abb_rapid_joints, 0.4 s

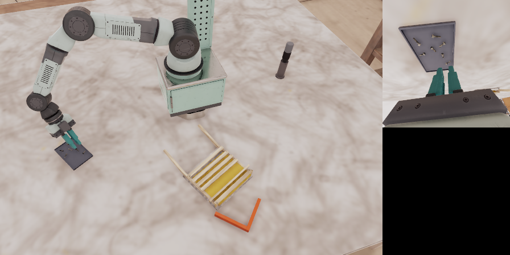R joints 100 69 21 77 6 53 -130, 116 -536 57, 40 29 -87, -59 81 0, 14. Camera 901 -280 1010, -59 19 -78, 30 95 0
MoveAbsJ [99.7,68.8,20.7,77.3,6.2,53.2,-129.5], vmax, fine, tool0;
g_MoveTo 14.2;

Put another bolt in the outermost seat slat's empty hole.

MoveAbsJ [99.5,72.0,20.2,73.6,6.0,53.9,-129.6], vmax, fine, tool0;
